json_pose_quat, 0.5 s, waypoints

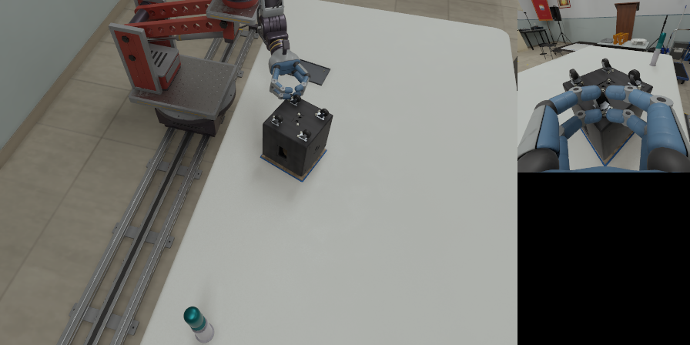R 657 -609 195, 48 -84 -26, -87 -49 0, 6, tips 19 -11 131, 18 11 131, -18 11 130, -18 -11 130. Base. Camera 770 -1397 1001, -15 52 -84, 96 27 0
{"arm": {"position": [0.657, -0.609, 0.195], "rotation": [0.306, 0.687, -0.399, 0.524], "gripper": 0.006, "thumb": [0.019, -0.011, 0.131], "index": [0.018, 0.011, 0.131], "middle": [-0.018, 0.011, 0.130], "ring": [-0.018, -0.011, 0.130]}, "base": [0.000, 0.000, 0.000]}

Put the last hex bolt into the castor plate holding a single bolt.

{"arm": {"position": [0.662, -0.596, 0.207], "rotation": [0.315, 0.716, -0.378, 0.496], "thumb": [0.018, -0.011, 0.131], "index": [0.018, 0.012, 0.131], "ring": [-0.018, -0.012, 0.130]}}
